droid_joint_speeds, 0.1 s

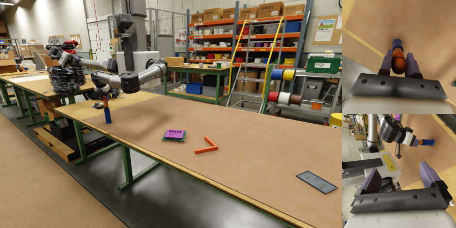R joints 115 79 -97 116 -24 77 5, 365 -280 419, -20 84 -50, 44 -38 -81, 92. L joints 84 10 -89 114 98 -84 124, 316 -74 186, -25 -10 -96, -34 94 -1, 31. Torso joints 282. Base. Camera 1212 987 537, -81 -47 -35, -49 87 -2

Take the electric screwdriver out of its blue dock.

[0.00, 0.00, 0.00, 0.00, 0.00, 0.00, 0.00, 0.02, 0.03, 0.00, 0.03, 0.00, 0.04, -0.02, 0.01, 1.00, 0.000, 0.000, 0.000, 0.00]
